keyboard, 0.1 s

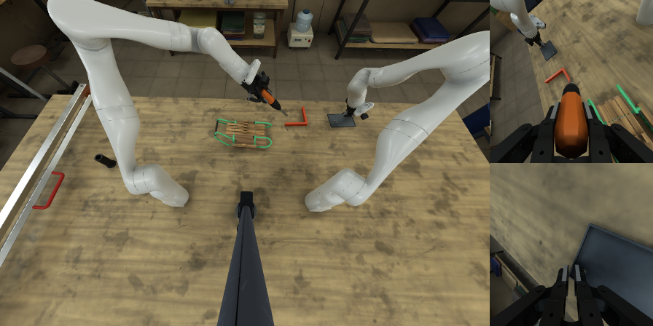R 642 768 662, 47 86 19, -80 50 -33, 8. L 94 551 577, 69 73 -1, -42 39 -82, 33. Camera 803, 0 91 41, 100 0 0

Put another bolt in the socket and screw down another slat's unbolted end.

R> a1 s1 q3 L> x10
